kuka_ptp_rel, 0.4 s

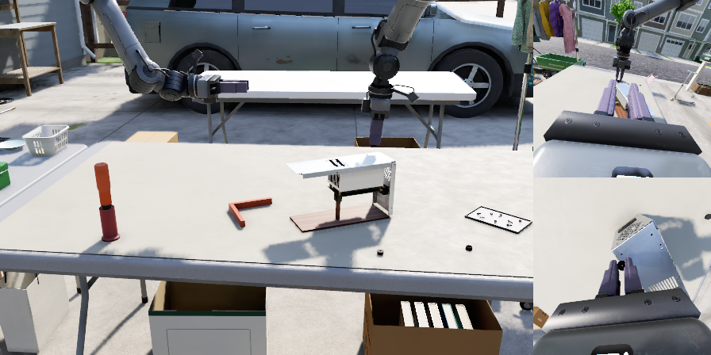R joints 60 20 -100 60 -58 -11 8, 493 -153 209, -3 5 -100, -87 -50 0, 14. L joints 26 60 -106 97 48 35 -132, 315 171 356, 50 -87 0, -87 -50 0, 24. Torso joints 729. Base. Camera -823 -770 642, 74 57 -36, 60 -80 -2

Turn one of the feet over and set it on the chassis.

R: PTP_REL {A1 -1.12, A2 -1.75, A3 -1.28, A4 -3.50, A5 1.86, A6 -1.35, A7 -1.20}
R: GRIP(0.0)
